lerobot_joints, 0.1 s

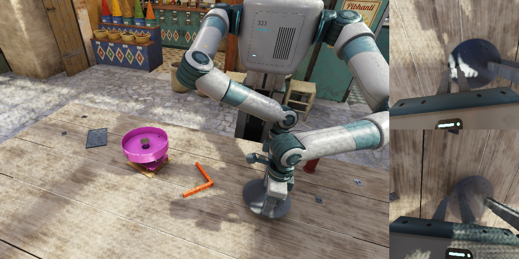R joints 81 1 -115 101 -121 71 19, 512 90 57, 26 1 -97, 97 4 26, 34. L joints 68 22 -87 83 -111 82 -26, 646 95 64, 2 1 -100, -100 -4 -2, 17. Torso joints 774. Base. Camera 1129 0 698, -77 -26 -59, -33 94 2
{"right_j1.pos": 80.9, "right_j2.pos": 1.1, "right_j3.pos": -115.4, "right_j4.pos": 101.3, "right_j5.pos": -120.7, "right_j6.pos": 71.2, "right_j7.pos": 18.8, "right_grip.pos": 26, "left_j1.pos": 68.3, "left_j2.pos": 22.1, "left_j3.pos": -86.9, "left_j4.pos": 83.2, "left_j5.pos": -111.0, "left_j6.pos": 82.3, "left_j7.pos": -25.9, "left_grip.pos": 13, "t1.pos": 773.8, "forward.pos": 0.0, "left.pos": 0.0, "turn_left.pos": 0.0}

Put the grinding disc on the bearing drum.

{"right_j1.pos": 85.2, "right_j2.pos": 3.1, "right_j3.pos": -114.2, "right_j4.pos": 105.8, "right_j5.pos": -119.0, "right_j6.pos": 71.3, "right_j7.pos": 14.3, "right_grip.pos": 24, "left_j1.pos": 70.6, "left_j2.pos": 23.6, "left_j3.pos": -84.9, "left_j4.pos": 86.9, "left_j5.pos": -108.5, "left_j6.pos": 86.0, "left_j7.pos": -19.3, "left_grip.pos": 6, "t1.pos": 774.1, "forward.pos": -0.1, "left.pos": 0.0, "turn_left.pos": 0.0}
